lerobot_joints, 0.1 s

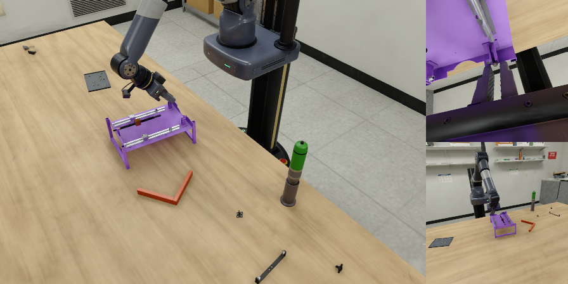R joints -6 64 75 8 79 9, 426 70 121, -64 8 -77, -13 -99 1, 12. Torso joints 590. Base. Camera 936 974 842, -46 -58 -67, -79 61 1
{"j1.pos": -5.9, "j2.pos": 64.4, "j3.pos": 75.4, "j4.pos": 8.3, "j5.pos": 79.1, "j6.pos": 8.9, "grip.pos": 11, "t1.pos": 589.6, "forward.pos": 0.0, "left.pos": 0.0, "turn_left.pos": 0.0}

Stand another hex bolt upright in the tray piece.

{"j1.pos": -5.9, "j2.pos": 63.9, "j3.pos": 75.2, "j4.pos": 8.2, "j5.pos": 79.8, "j6.pos": 9.0, "grip.pos": 11, "t1.pos": 589.6, "forward.pos": 0.0, "left.pos": -0.1, "turn_left.pos": 0.0}
